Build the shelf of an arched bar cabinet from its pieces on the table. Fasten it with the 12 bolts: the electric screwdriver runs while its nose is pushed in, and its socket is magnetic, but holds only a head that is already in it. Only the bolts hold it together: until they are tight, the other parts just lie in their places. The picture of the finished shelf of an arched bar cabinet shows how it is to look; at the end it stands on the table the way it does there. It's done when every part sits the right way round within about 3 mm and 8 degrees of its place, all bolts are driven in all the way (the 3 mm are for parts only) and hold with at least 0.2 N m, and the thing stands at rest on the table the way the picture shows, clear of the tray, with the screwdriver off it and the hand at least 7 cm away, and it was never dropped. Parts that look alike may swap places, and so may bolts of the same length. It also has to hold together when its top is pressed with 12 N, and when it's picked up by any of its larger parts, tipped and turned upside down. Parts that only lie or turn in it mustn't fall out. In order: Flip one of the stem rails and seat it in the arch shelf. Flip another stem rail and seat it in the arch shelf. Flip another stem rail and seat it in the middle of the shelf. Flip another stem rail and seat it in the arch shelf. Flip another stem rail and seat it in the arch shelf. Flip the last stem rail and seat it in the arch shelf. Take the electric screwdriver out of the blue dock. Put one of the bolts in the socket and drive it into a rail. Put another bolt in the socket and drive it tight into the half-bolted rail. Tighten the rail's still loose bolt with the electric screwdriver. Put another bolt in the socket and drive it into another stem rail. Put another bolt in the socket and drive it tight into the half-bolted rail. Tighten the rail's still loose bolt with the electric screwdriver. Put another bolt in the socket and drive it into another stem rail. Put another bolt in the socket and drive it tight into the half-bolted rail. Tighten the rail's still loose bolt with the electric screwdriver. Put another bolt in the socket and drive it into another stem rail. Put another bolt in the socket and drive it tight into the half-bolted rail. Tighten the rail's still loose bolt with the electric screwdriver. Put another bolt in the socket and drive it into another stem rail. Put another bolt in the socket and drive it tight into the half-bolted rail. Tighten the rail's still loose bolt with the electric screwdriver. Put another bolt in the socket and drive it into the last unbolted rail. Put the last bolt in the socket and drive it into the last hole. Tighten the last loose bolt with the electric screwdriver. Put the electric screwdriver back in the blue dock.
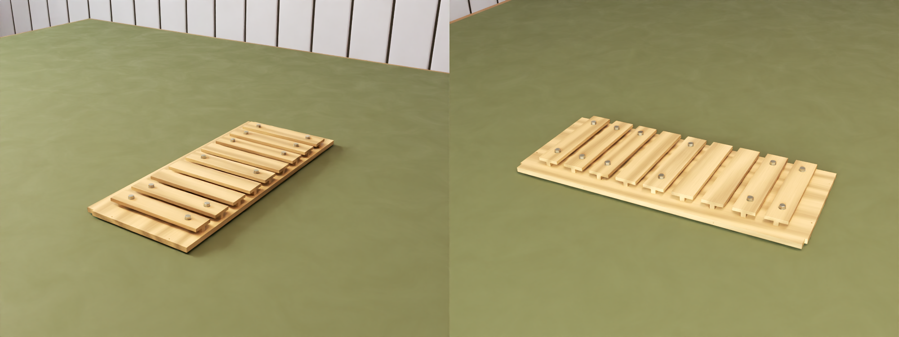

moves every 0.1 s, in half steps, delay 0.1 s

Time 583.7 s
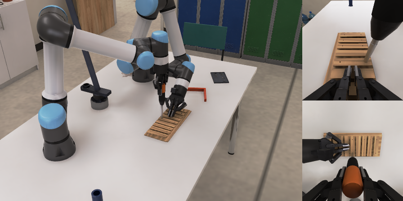C531 R511706614503600499453501412033 L524744617464564432412500547008

R504498496
R505498497
R504498501
R504498504
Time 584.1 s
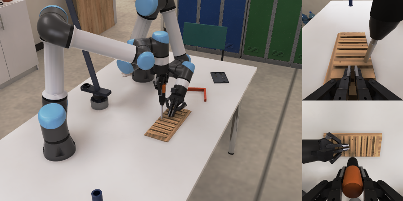C531 R512706614502600500453501412033 L524744617464564432412500547008

R502498504
R499498504
R497498503
R496498502
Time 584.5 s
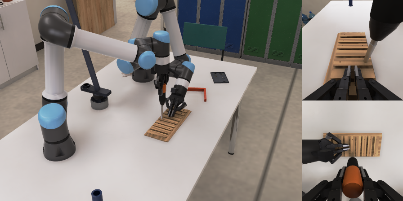C531 R512706614501600499453500412033 L524744617464564432412500547008

R496498499
R498498496
R501498496
R503498497
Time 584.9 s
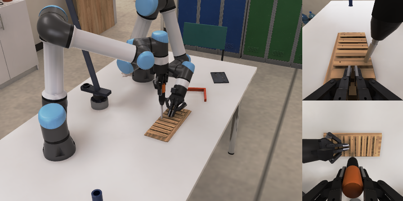C531 R511706614502600499453501412033 L524744617464564432412500547008

R503498500
R501498501
hold
R500500500
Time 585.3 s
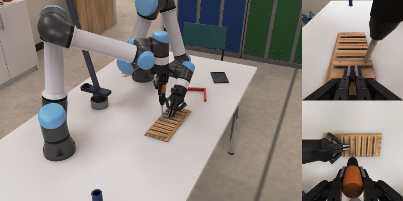C531 R512706614502600500453501412033 L524744617464564432412500547008

R500502500
hold
R500504500
hold
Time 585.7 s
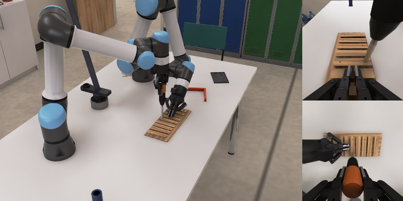C531 R512706614502600500453500412033 L524744617464564432412500547008

R499506499
hold
hold
hold
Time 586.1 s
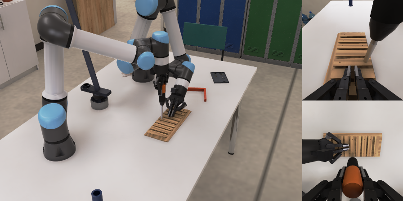C531 R511707614502600500453501412033 L524744617464564432412500547008

hold
hold
hold
hold
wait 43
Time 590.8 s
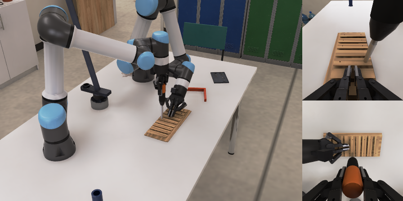C531 R512707614502600500453501412033 L524744617464564432412500547008

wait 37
R500502500
R500496500
R500490500
R500480500
R501474501
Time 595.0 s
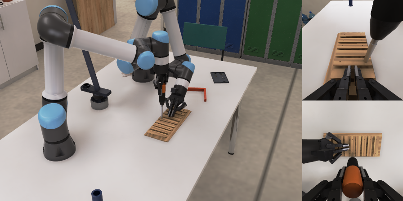C531 R511706614502600500453501412033 L524744617464564432412500547008

R500476503
R499484501
R500492500 L499510499
L500504500
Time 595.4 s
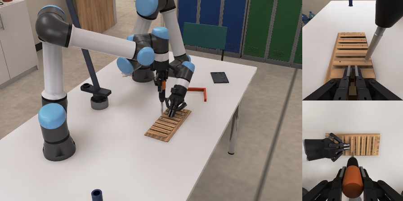C531 R511701614502600499453500412033 L524744617464564432412500547008

L500498503
L506486514
L514474523503496500500
L523470540507488504500
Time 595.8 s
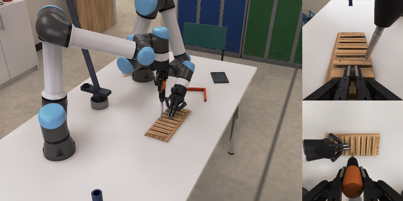C531 R512701614502600500453500412033 L524743618464565433412500547008

L533474556513480506500
L542482570517472508500
L548492581522466509500
L553498585523460510500
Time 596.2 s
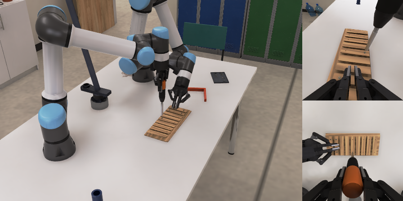C531 R512701614502600500453501412033 L531738630471569433406493533008

L553500588525456511500
L553502588523456513500
L554502589523456513500
L555502592523454513500
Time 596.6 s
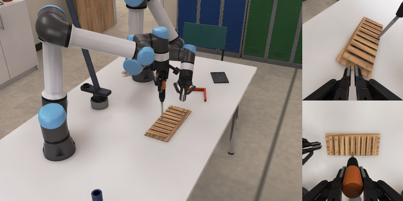C531 R512701614502600500453501412033 L543737648485577438402482501008

L556500593522454512500
L557500592522454512500
L556502588523456513500
L557502589521456513500
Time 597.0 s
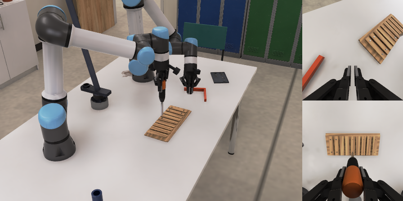C531 R512701614502600500453501412033 L555737668497585447410475465008

L556502590521456513500
L554502589521456513500
L554500589519458512500
L553500588519458512500
